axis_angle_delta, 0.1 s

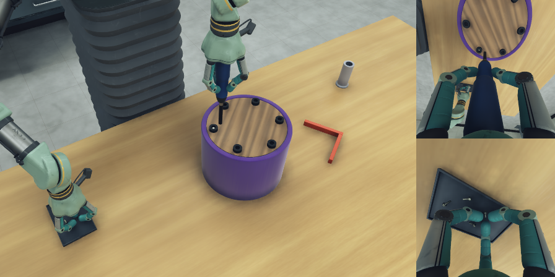R 492 -382 7, 0 0 -100, 100 5 0, 11, tips 0 -14 132, 12 7 132, -12 7 132. L 561 40 370, 1 -2 -100, 71 71 -1, 22, tips 0 20 146, 19 -12 147, -12 -7 145. Base. Camera 1130 -340 973, -56 34 -76, 51 86 0

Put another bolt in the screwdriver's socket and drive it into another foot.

right position: 0.0 0.0 -0.4; rotation: -0.68 -0.69 0.25 0.1; thumb: 0.0 0.0 0.0; index: -0.1 -0.1 0.0; middle: 0.0 0.0 0.0
left position: 0.0 0.0 0.1; gripper: 0.7; thumb: 0.0 -2.2 -1.3; index: -2.8 2.0 -2.2; middle: 2.4 1.3 -1.9
base: 0.0 0.0 0.0
